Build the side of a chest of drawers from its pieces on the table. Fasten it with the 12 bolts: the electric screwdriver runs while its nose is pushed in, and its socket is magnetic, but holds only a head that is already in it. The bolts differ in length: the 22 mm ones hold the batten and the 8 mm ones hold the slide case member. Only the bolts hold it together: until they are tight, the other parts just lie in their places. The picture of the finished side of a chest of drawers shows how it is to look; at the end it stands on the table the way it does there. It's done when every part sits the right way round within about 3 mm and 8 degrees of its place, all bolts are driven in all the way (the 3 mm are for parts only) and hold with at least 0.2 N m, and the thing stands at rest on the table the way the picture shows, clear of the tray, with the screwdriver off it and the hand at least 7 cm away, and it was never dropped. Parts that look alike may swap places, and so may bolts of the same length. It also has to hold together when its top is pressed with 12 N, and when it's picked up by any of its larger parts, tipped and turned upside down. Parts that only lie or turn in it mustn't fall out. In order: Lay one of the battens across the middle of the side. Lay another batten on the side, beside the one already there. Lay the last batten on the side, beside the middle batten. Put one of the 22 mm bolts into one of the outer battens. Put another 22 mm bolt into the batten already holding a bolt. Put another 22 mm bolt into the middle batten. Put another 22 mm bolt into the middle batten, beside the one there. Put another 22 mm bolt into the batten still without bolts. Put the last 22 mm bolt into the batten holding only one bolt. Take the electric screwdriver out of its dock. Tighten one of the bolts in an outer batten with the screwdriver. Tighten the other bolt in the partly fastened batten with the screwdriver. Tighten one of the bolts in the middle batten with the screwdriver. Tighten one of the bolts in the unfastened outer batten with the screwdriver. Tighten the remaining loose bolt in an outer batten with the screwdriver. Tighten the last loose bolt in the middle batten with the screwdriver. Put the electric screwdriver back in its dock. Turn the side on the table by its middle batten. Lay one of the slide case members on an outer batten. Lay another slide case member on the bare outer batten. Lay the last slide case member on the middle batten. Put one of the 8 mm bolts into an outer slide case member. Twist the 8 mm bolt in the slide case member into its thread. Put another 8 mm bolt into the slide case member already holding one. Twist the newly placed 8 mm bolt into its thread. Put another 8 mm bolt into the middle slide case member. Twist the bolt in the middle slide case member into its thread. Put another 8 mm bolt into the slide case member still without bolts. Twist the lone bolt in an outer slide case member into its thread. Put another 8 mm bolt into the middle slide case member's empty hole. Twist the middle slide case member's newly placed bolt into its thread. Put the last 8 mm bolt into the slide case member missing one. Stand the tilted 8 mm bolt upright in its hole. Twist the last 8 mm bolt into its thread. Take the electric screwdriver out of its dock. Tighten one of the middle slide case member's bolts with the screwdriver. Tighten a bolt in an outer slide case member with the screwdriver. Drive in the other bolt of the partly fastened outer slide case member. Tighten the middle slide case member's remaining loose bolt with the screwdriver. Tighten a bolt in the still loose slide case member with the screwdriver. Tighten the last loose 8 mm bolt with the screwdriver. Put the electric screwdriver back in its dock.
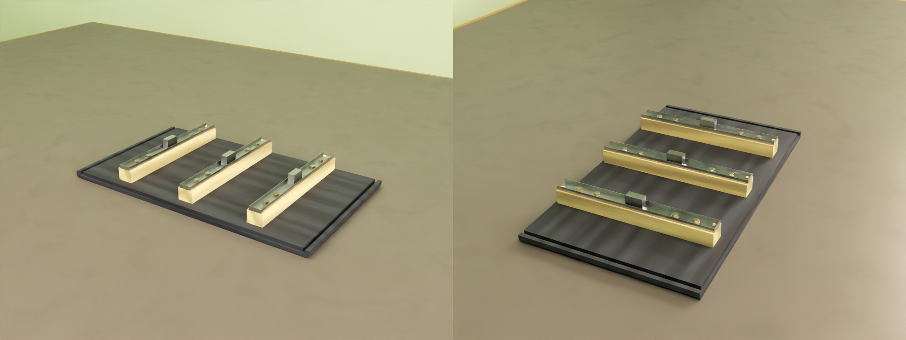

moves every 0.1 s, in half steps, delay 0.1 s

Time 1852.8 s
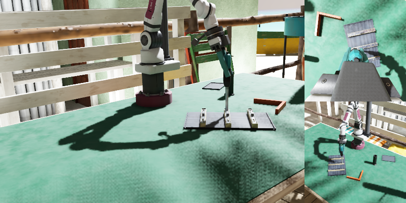C515 R571558546531594483454499411027

hold
hold
R500508500
hold
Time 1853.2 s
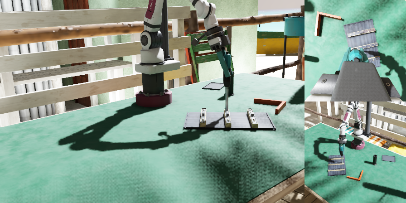C515 R571558546531594483454499411027

hold
hold
hold
hold
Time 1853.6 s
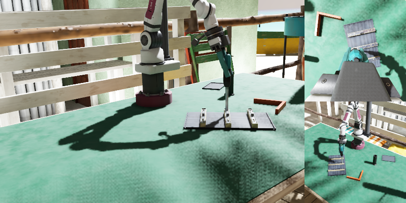C515 R571558546531594483454499411027

hold
hold
hold
hold
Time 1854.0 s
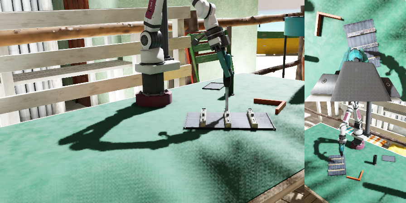C515 R571558546531594483454499411027

hold
hold
hold
hold
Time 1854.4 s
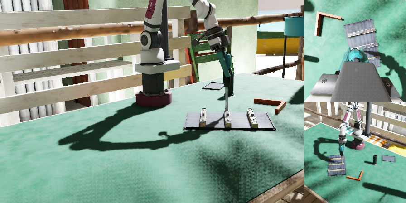C515 R571558546531594483454499411027

hold
hold
hold
hold
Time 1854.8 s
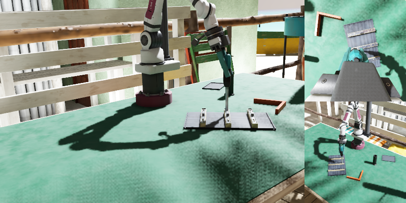C515 R571558546531594483454499411027

hold
hold
hold
hold
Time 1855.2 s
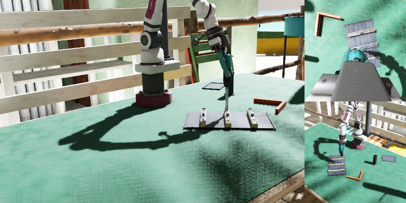C515 R571558546531594483454499411027

hold
hold
hold
hold
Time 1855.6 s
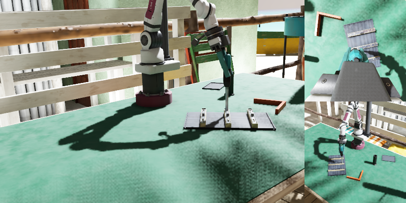C515 R571558546531594483454499411027

R502508500
hold
hold
hold
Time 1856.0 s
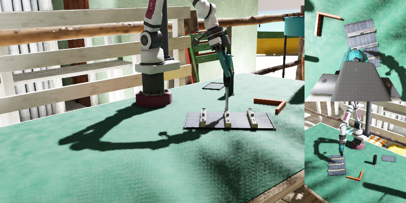C515 R571558546531594483454499411027

hold
hold
hold
hold
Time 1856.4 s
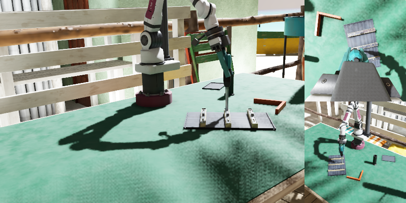C515 R571558546531594483454499411027

hold
hold
hold
hold
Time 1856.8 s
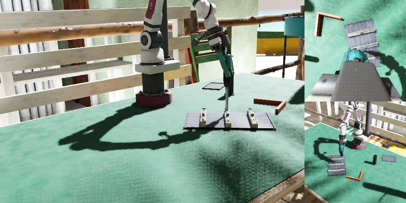C515 R571558546531594483454499411027

hold
hold
hold
hold
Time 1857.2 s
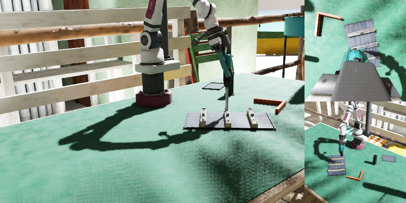C515 R571558546531594483454499411027

hold
hold
hold
hold
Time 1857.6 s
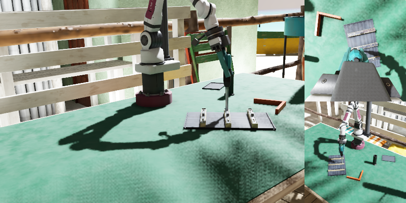C515 R571558546531594483454499411027

hold
hold
hold
R500504500
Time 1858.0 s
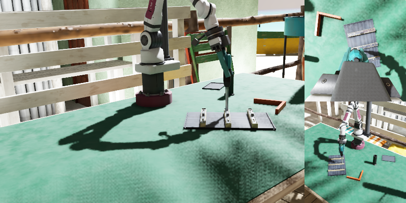C515 R571558546531594483454499411027

R500502500
R500498500
R500498500
R500500500
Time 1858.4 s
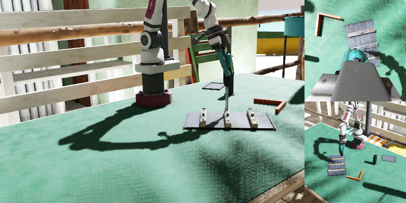C515 R571557546531594483454499411027

hold
R500504500
R500508500
R500508500
